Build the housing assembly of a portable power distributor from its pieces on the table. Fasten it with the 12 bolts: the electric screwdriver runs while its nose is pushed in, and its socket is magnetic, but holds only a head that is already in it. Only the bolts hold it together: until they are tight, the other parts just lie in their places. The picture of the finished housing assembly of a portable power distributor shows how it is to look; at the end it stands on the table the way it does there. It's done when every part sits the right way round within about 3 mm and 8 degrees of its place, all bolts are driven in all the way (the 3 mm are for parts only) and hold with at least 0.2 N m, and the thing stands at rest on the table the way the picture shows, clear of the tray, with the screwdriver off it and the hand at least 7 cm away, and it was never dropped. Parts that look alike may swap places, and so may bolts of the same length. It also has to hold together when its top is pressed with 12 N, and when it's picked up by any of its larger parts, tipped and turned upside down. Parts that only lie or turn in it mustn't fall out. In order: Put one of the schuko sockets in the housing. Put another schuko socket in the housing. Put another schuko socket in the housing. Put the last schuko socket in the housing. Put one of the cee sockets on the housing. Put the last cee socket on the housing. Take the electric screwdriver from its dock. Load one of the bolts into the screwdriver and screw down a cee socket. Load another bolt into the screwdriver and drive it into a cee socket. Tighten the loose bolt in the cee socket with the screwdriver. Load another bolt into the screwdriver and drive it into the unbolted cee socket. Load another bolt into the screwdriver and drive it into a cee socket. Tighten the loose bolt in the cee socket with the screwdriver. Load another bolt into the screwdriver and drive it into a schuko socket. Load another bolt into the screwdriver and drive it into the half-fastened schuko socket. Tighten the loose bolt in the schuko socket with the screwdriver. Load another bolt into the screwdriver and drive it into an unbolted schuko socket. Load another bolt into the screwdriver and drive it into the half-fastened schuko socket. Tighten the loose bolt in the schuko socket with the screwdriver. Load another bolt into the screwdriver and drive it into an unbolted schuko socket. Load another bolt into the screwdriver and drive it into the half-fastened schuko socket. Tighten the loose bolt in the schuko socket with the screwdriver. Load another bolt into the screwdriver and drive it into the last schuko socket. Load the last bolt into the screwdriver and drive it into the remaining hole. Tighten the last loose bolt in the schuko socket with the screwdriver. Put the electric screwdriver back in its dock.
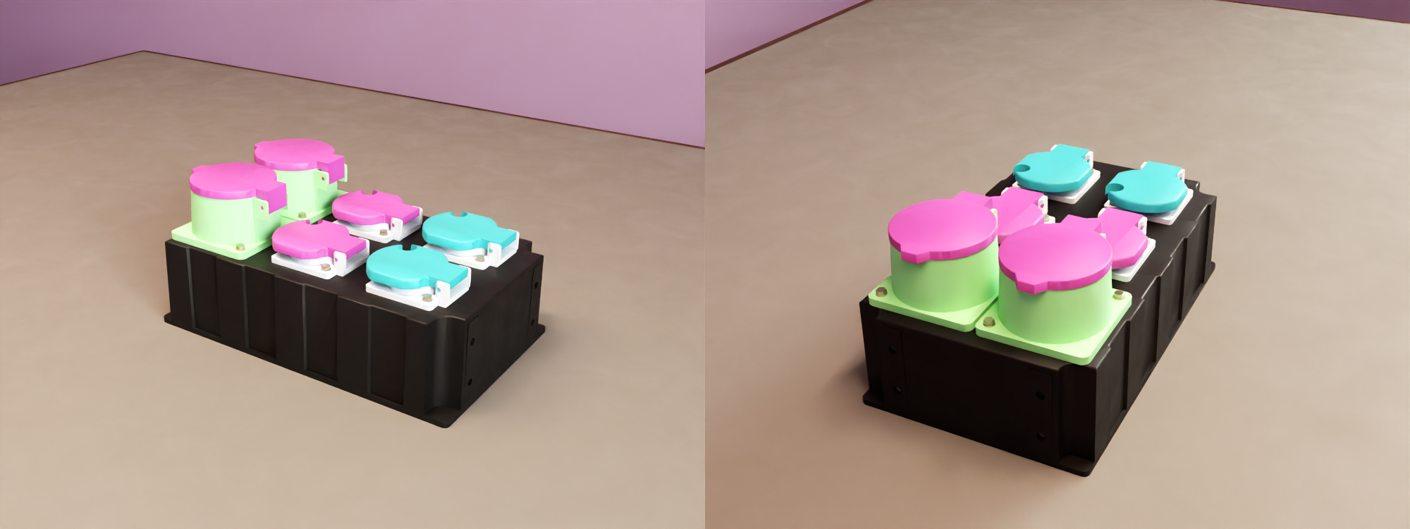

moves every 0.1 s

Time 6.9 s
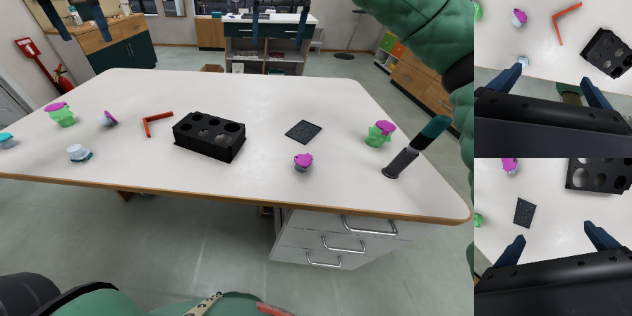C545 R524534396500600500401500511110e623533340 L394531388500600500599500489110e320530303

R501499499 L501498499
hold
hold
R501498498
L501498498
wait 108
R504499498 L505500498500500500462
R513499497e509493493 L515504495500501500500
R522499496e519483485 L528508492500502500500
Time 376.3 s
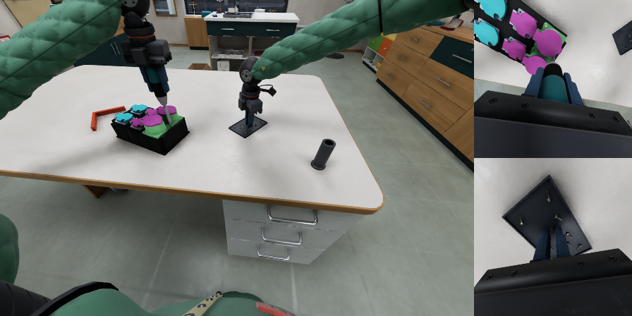C545 R509612405500600500541500409011e598495338 L436562380501600500599500490036e334557326

hold
hold
hold
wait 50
R500499499500500500496
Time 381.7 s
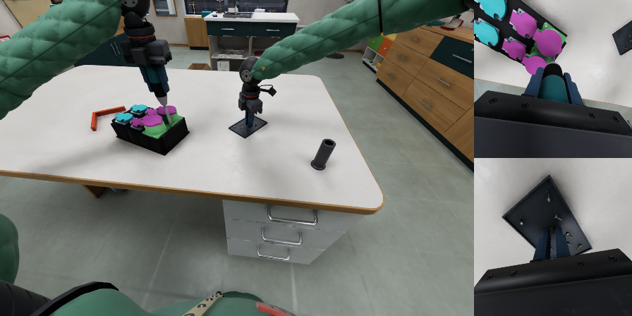C545 R509612405500600500541500409011e598495338 L436562380500600500599500490036e334557326

hold
hold
R501499499500500500497
hold
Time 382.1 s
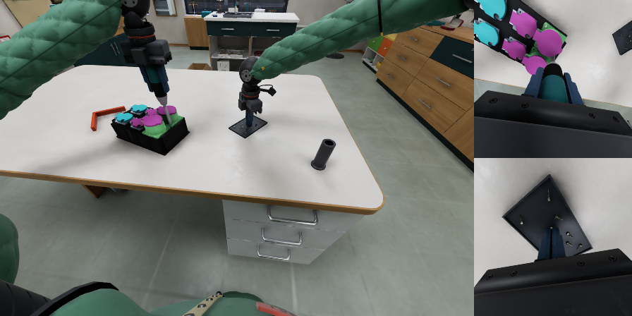C545 R508612405500600500541500409001e598495338 L436562380501600500599500490036e334557326

hold
R501497499501499501500 L501498499
R500489499501496502500 L501485499e501484501
R500480500502492504504e511504498 L502470499e501467500
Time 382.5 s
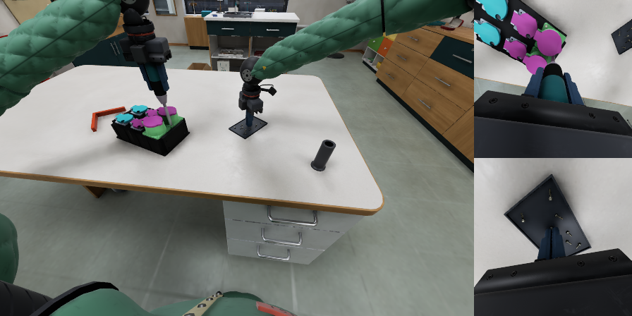C546 R508611404498600501545501411001e600496337 L436560380500600500599500490036e334556326

R499476500504487507500 L505459500e505465504
R498480499505483510500 L508457502
R496478501506479512500 L517459510e517472516
R496482501508476512500 L524470516e520464516
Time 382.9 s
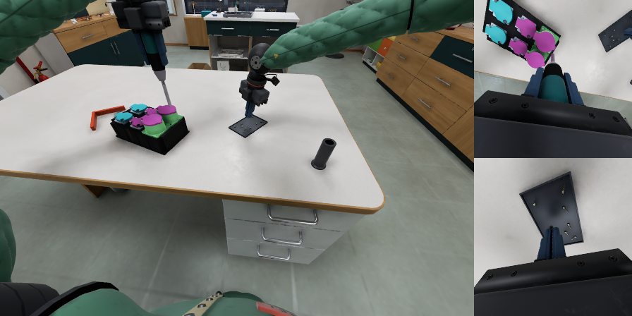C545 R507601405485599505563513423002e611497334 L439543382500600500599500490036e338540329

R495482501510475513500 L533477521e525457518
R495482500511475513500 L539482524e530456518
R495480500513475513500 L543483528e535451518
R495481500514476512500 L543485528e539460519
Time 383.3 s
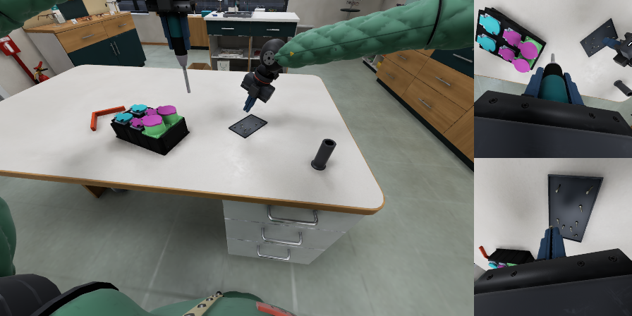C546 R505594405464593511581537455002e625506330 L455537393500600500599500490036e349520336

R494479500515477511500 L542484528
R495481500516477511500 L542485528e545486528
R496480501518479511500 L539487526
R495479500519479511500 L536489522
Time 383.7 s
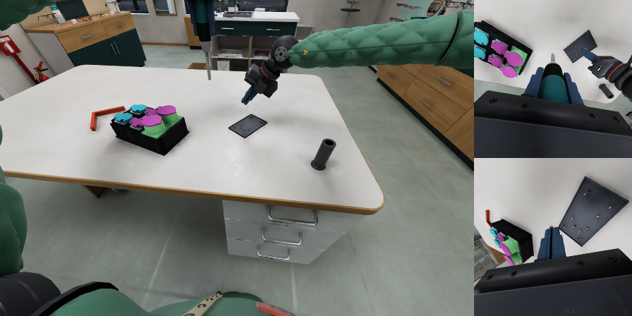C546 R501585406444581518582557500002e635517327 L473530406500600500599500490036e366510345

R495479500520480510500 L528493516
R496479500521481510500 L519497511
R495481500522482510500 L511501506e515502509
R492483500523483510500 L505502502
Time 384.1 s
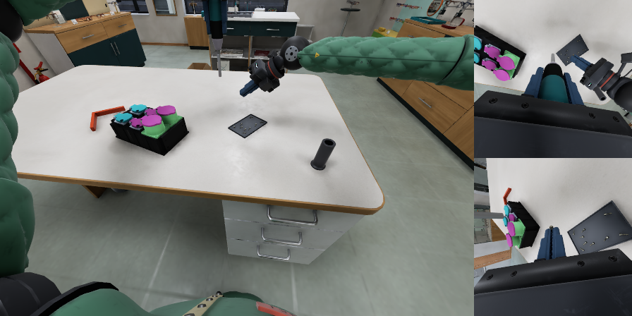C546 R499577406428565523568562540002e643530324 L480530411500600500599500490036e374509350

R488487501524484509500
R485490502525485509500
R484492503525487508500e498544506
R483493503526488508500 Le505503504
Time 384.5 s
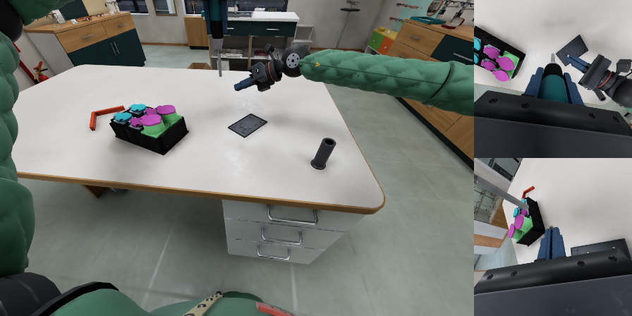C546 R494572408417549526551550570002e646544324 L480530411500600500599500490036e375509350

R483492502527489508500
R484490502527490508500
R484492502527491508500
R483492503526493508500
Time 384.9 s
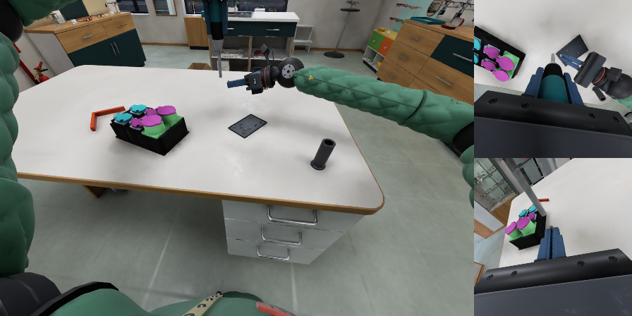C546 R486569409408526528533518593002e643564326 L480531411500600500599500490036e374509350

R483495503522496506500
R485498503516497505500
R488499502510498503500
R491500500
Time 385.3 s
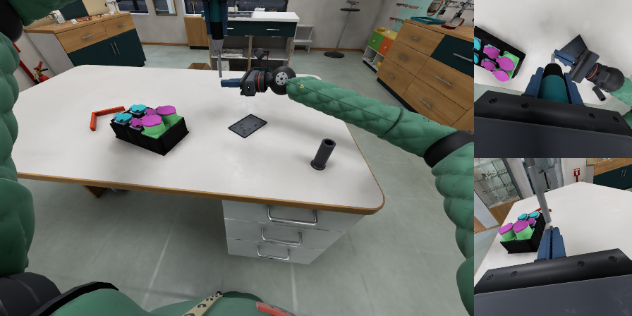C546 R481569411405515528529501596002e638579328 L480531411500600500599500490036e374509349

R495497499
hold
hold
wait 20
L500499500
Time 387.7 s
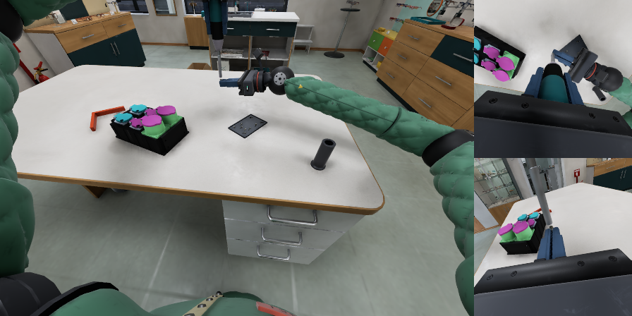C546 R480569411405515528529500596002e637579328 L480531411500600500599500490036e374509350

L500501500
L501501500
L501500499
L500500498
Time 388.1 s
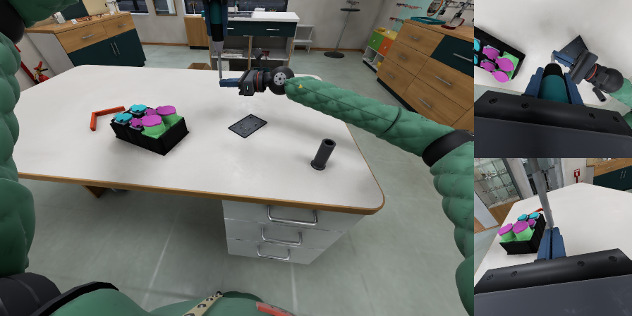C546 R480569411405515528529500596002e637579328 L481532411500600500599500490036e375509350

L500500498
L500501499
L501503499
R500497499501500501500 L501504499
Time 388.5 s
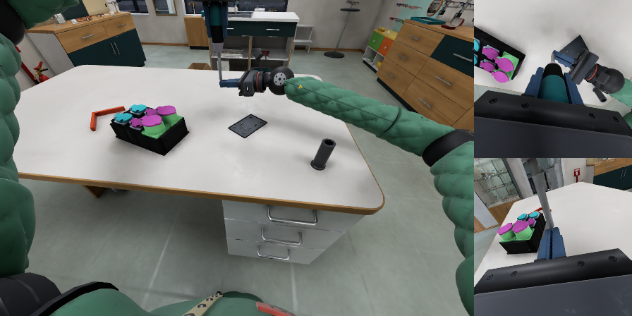C546 R480569411405515528529500596002e637579328 L480533411500600500599500490036e374510350

L501503498
L500502498
hold
hold
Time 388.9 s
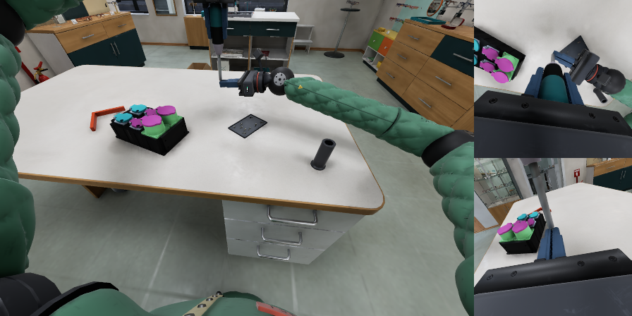C546 R480569411405515528529500596002e637579328 L480534411500600501599500490036e374510350

L501501499
L501499499
L501498499
hold
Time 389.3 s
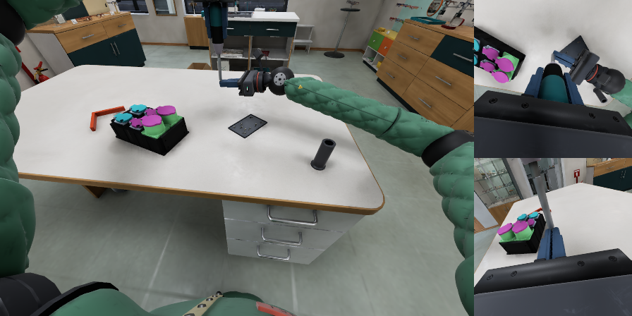C546 R480569411405514529529499596002e637579328 L480534411500600500599500490036e374510350

hold
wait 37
R500497498500500500514
R500497498500500500507
hold
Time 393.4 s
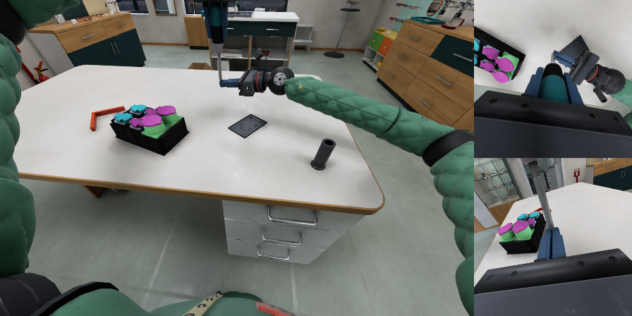C546 R480569411405515528529500596002e637579328 L480534411500600500599500490036e374510350

hold
R502499497 L498498497
R509499492497500499500 L489496493
R515500486492501497500 L478494487
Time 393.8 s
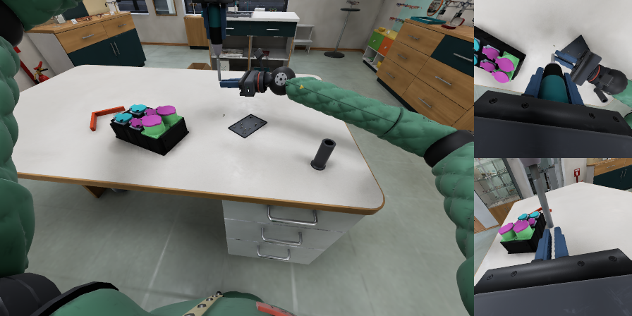C546 R481569410405515528529500596008e639578327 L479534411500600500599500490036e372511349

R514502477486502494500 L470495477e474505486
R511505469481504491500 L465499469
R507508465477506490500e512458495 L463502466
R505510464476508489500e506465497 L463503465e466511478
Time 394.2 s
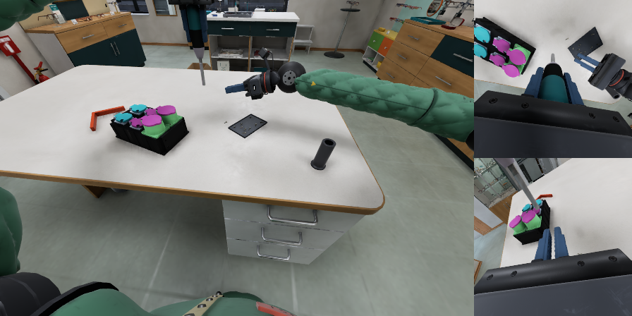C545 R487570399410533527535522591008e647558323 L464533399501600501599499490036e358513340

R503513462474509488500 L463504464
R504508462475510488500 L463501463
R508515464475512487500 L462505462
R512516470477513487500 L463503463e467513471
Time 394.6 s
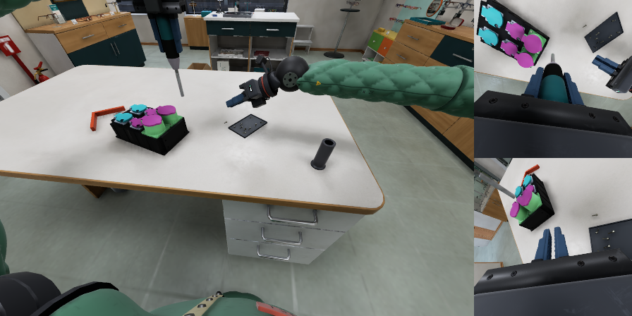C545 R489577383421557524554545571008e649542322 L448537384501600501599499490036e341518328

R518523478477515487500 L464503463
R523528485478516486500 L465503463
R525528492480516486500e494485503 L469505467
R525526499481518486500 L474508472
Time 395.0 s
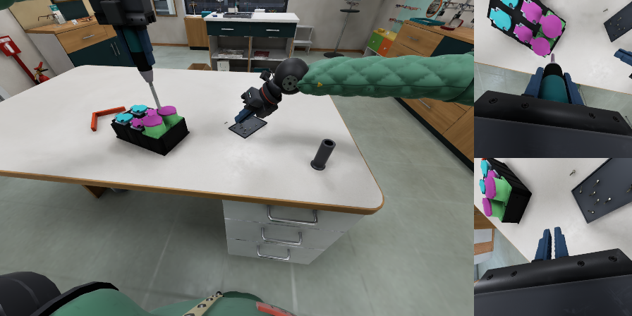C545 R498589377439577519576550541008e648533321 L433540369501600501599499490036e327524313

R523522509482519486500 L483511481
R520518518483519485500 L491512489
R518513527484521485500 L497510496
R516509532487521485500e466480521 L500506498
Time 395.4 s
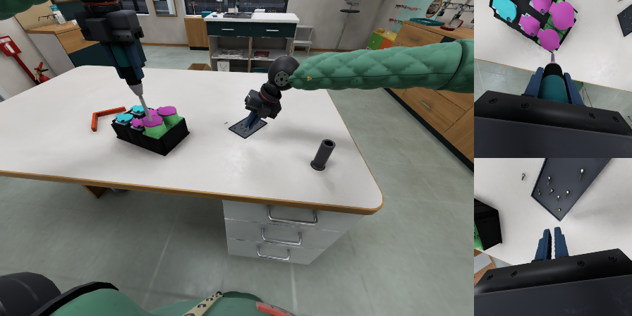C545 R506598384462592511592538504008e641527326 L428546364501600500599500490036e322529307

R516507535488522484500
R516507534489522483500
R513509528491521484500
R511512522494519485500
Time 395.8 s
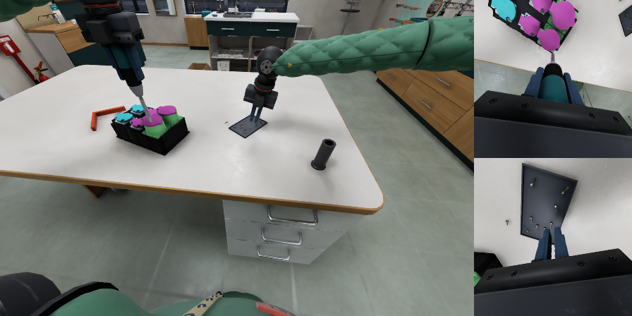C545 R513601398486599504594514469008e627518333 L428547364500600500599500490036e322529307

R508516514496515488500 L501498499
R505516507497511492500
R503511501499505496500
R501507499500502498500
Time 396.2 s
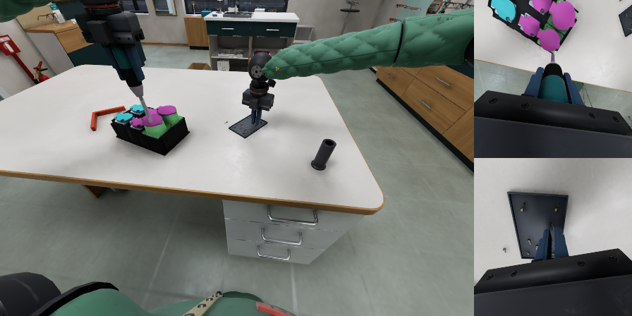C546 R515607402499600500589501454008e619517338 L428547364501600500599500490036e323529307

hold
R500500499
hold
L501497499
hold
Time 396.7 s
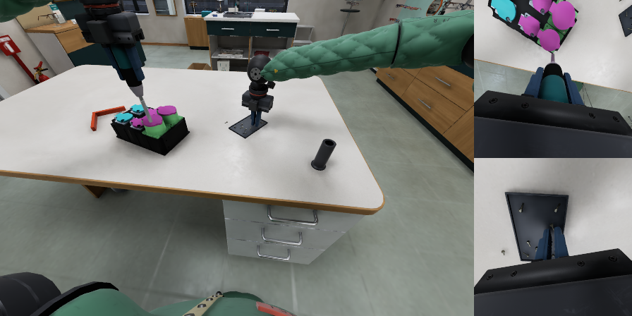C545 R515609402500600500588500453008e619517338 L428547364501600500599500490036e322529307

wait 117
R501500499
R501501499
R501503499
R501504499
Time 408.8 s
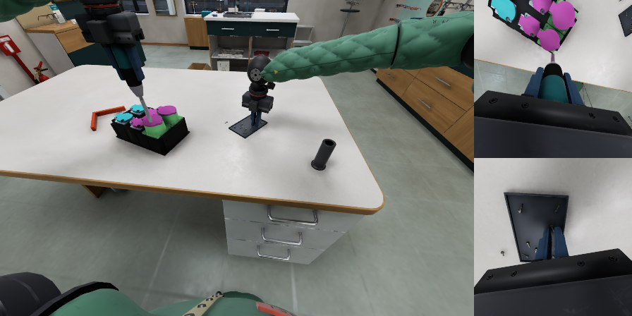C545 R515610402500600500588500453008e619518338 L428547364501600500599500490036e322529307

R500503499
R500502499
R501501499
hold
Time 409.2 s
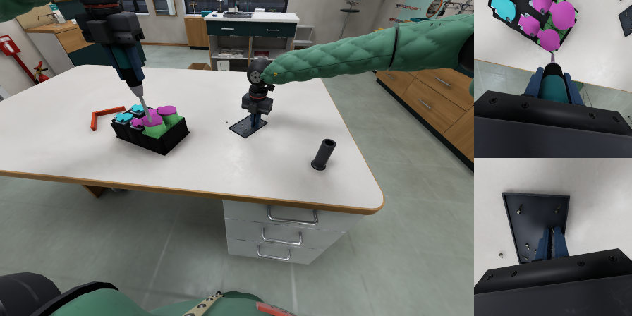C545 R515612402500600500588500453008e619519339 L428547364501600500599500490036e322529307

hold
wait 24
R501499499500500500497
hold
R501500499500500500497
